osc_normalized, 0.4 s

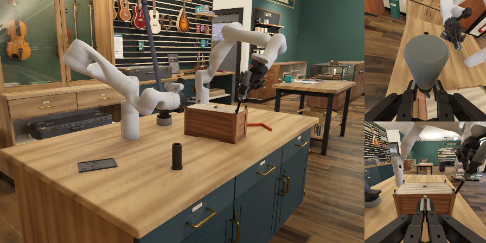R 416 -255 239, -9 99 -11, 100 9 0, 3. L 586 -62 288, -19 -71 -67, -96 0 28, 30. Camera 1226 -1304 464, -62 75 -24, 77 64 1

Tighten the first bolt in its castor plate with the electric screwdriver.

[0.000, 0.000, 0.000, 0.000, 0.000, 0.000, 0.93, 0.068, -0.019, 0.045, 0.043, 0.147, 0.004, 1.00]
